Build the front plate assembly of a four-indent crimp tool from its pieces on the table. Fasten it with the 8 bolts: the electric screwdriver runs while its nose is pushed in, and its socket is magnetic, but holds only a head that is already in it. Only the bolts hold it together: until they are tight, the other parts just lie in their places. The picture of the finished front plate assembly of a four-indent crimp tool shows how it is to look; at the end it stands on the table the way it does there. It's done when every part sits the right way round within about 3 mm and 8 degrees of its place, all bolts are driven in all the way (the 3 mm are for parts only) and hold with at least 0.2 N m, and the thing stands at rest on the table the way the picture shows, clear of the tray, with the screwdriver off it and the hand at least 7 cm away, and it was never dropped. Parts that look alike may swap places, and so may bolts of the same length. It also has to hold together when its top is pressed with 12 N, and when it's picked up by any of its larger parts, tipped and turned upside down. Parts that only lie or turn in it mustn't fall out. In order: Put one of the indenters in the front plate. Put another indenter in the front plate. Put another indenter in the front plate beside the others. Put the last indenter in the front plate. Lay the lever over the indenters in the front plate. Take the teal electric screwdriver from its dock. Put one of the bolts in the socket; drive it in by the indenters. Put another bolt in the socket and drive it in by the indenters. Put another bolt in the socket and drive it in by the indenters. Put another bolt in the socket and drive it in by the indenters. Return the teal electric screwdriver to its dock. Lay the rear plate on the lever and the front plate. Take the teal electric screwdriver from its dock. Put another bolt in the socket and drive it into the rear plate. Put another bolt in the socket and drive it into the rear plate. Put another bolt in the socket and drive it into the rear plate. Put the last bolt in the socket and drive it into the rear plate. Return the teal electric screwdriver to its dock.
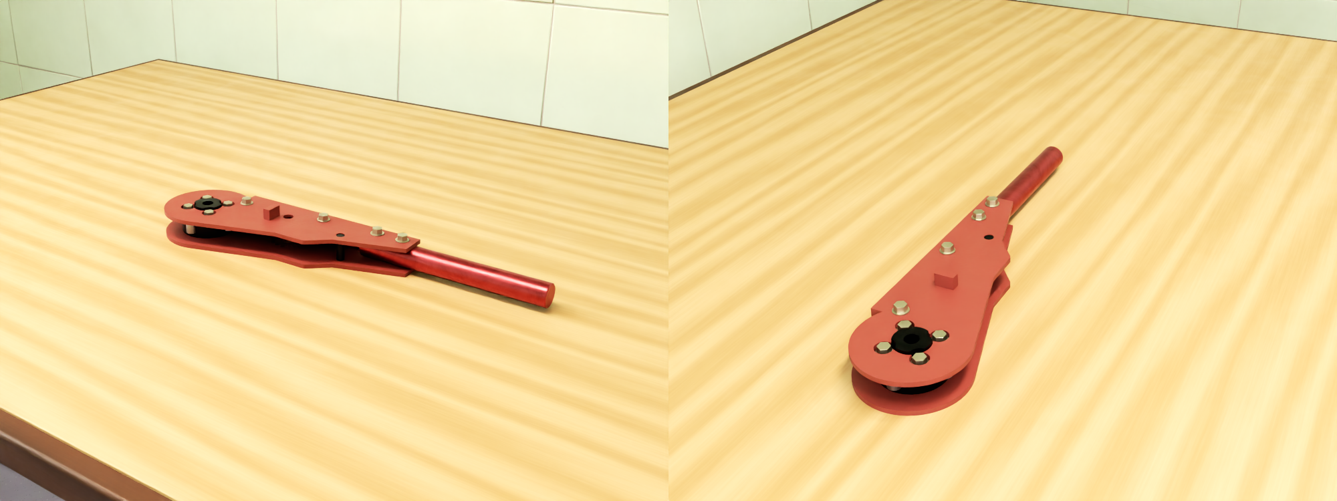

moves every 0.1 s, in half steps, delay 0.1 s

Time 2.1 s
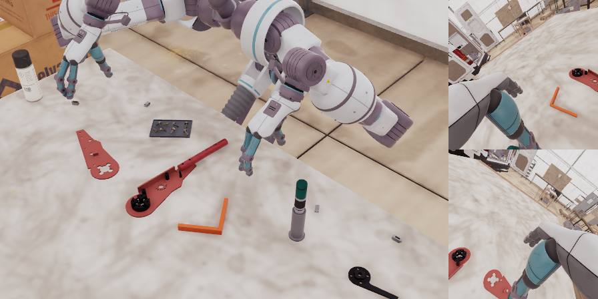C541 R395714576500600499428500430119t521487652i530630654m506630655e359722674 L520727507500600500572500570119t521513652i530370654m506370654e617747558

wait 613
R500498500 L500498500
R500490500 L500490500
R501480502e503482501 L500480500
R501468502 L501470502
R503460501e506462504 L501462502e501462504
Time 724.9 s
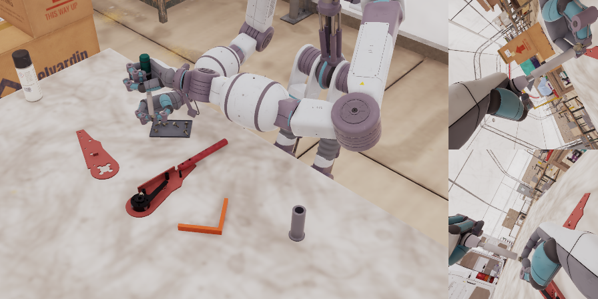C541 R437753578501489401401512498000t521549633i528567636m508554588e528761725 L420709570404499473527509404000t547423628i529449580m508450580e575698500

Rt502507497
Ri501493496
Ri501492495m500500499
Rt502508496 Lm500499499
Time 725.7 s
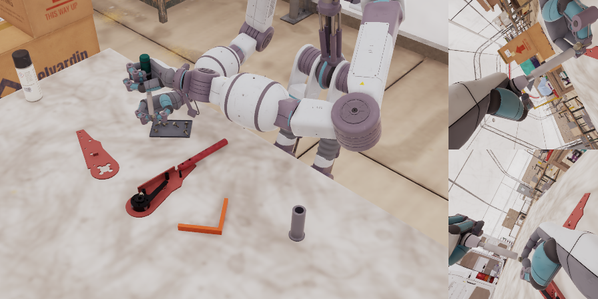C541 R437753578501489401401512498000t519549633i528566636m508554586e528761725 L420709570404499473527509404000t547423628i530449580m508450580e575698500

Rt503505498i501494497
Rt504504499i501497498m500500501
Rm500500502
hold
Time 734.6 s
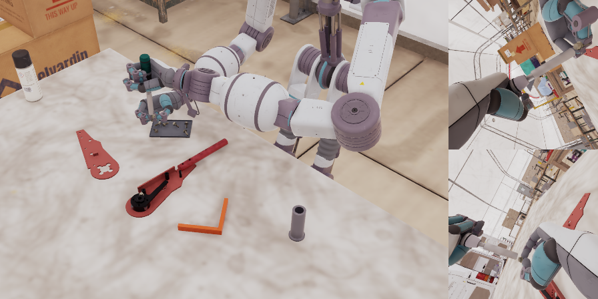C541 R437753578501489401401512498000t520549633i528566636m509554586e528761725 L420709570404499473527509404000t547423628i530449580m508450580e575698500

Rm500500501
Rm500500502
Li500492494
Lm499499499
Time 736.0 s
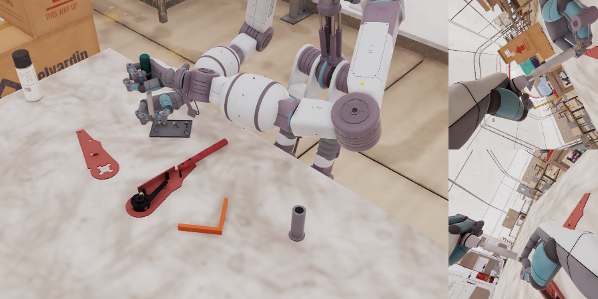C541 R437753578501489401401512498000t520549633i528566636m509554588e528761725 L420709570404499473527509404000t547423628i530449580m507450580e575698500

Rt503505498i501495497 Lm501500499
Rt502506497m500500499
Ri501494496
Rt502507497
Ri501493496m500500499
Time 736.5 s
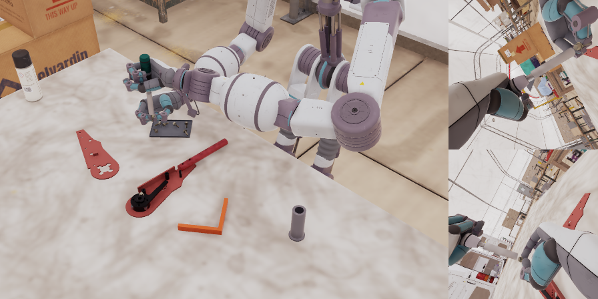C541 R437753578501489401401512498000t520549633i528566636m509554588e528761725 L420709570404499473527509404000t547423628i530449580m508450580e575698500

Rt502508496i502492495
Rm500500499
Rt502509496m500500499 Lm499499499
Rt503507497i501494496m500500499
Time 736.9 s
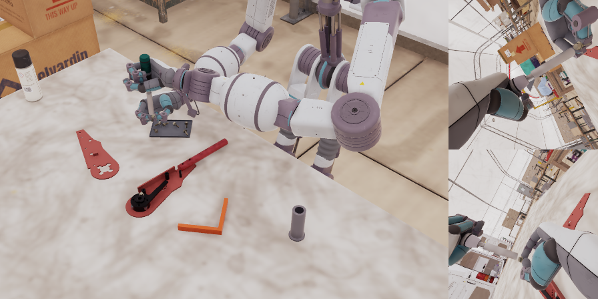C541 R437753578501489401401512498000t520549633i528566635m509554586e528761725 L420709570404499473527509404000t547423628i530449580m508450580e575698500

Rt503504498i500497498
Rm500500501 Li500491495
Rm500500502
hold
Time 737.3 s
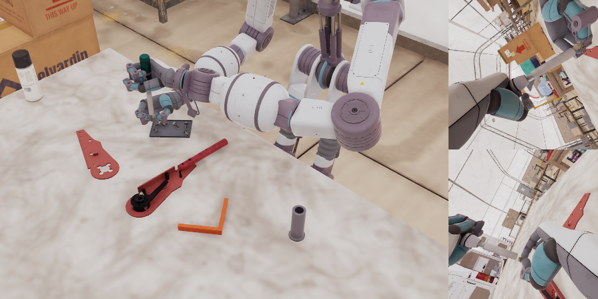C541 R437753578501489401401512498000t520549633i528567636m509554586e528761725 L420709570404499473527509404000t547423628i529449580m507450580e575698500

Li501492494
Rm500500501
Lm500500499
hold
Li502492494
hold
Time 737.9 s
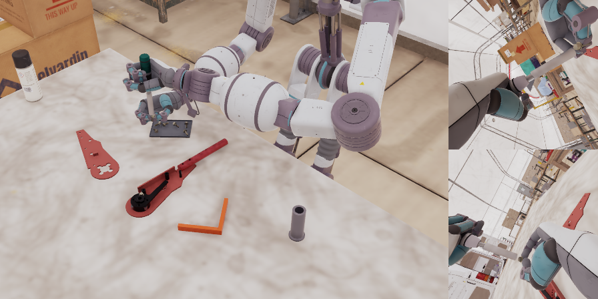C541 R437753578501489401401512498000t520549633i528567636m509554588e528761725 L420709570404499473527509404000t547423628i529449580m507450580e575698500

Lm501500499
hold
hold
hold
hold
hold
hold
Lm499500499
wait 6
Li500492494
hold
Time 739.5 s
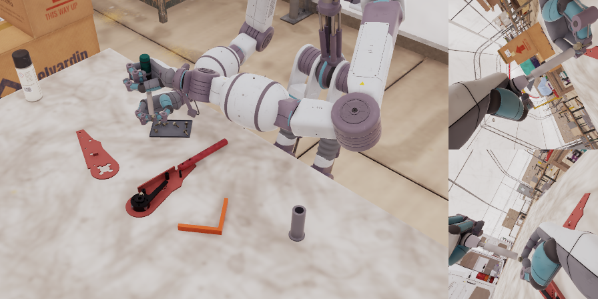C541 R437753578501489401401512498000t520549633i528567636m509554588e528761725 L420709570404499473527509404000t547423628i530449580m507450580e575698500

hold
Lm501499499
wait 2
Lm500500499
Li502492494
hold
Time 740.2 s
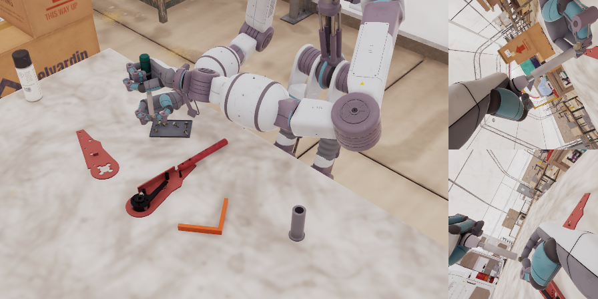C541 R437753578501489401401512498000t520549633i528567636m509554588e528761725 L420709570404499473527509404000t547423628i529449580m508450580e575698500

hold
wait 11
Li500492494m499500499
hold
hold
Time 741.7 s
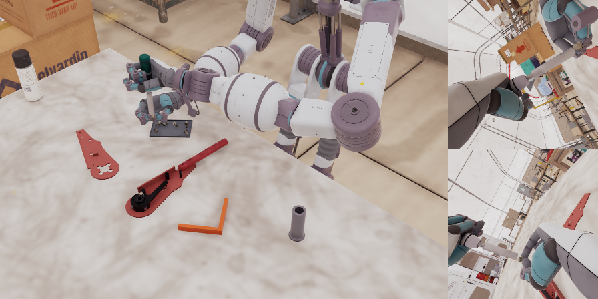C541 R437753578501489401401512498000t520549633i528567636m509554588e528761725 L420709570404499473527509404000t547423628i530449580m507450580e575698500

hold
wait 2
Li502492495m501499499
hold
hold
